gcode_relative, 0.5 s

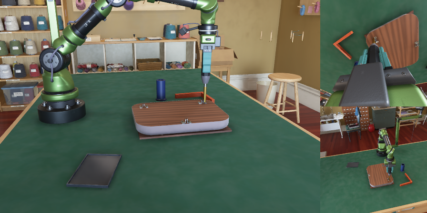R 534 -66 172, 0 0 -100, -25 -97 0, 32. Camera 200 -1078 375, 15 94 -32, 99 -16 -1

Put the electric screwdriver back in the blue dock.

G91 G1 X-7.8 Y11.0 Z40.2 A-0.1 B0.1 C-4.6 S1.0
